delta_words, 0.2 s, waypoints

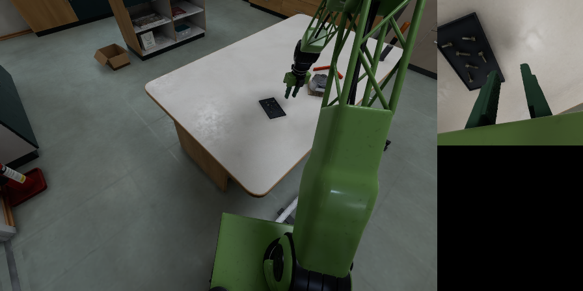R 379 653 773, 1 100 -2, 97 0 24, 32. Base. Head 10 55. Camera 725, 0 82 57, 100 0 0

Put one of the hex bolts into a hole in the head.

R left 40 down 10 near 30 tipnear 1 cw 4 close 3 B500500500 E502501
